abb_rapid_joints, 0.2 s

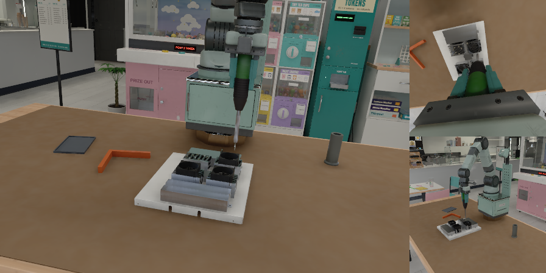R joints -8 18 11 119 -5 44 22, 375 87 285, 0 0 -100, 1 100 0, 37. Camera 1210 152 428, -93 -17 -33, -20 98 7
MoveAbsJ [-8.2,17.6,10.8,119.3,-4.9,43.7,22.5], vmax, fine, tool0;
g_MoveTo 37.0;

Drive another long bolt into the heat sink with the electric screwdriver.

MoveAbsJ [-9.1,18.7,10.9,119.3,-5.2,42.4,23.6], vmax, fine, tool0;
g_MoveTo 27.1;
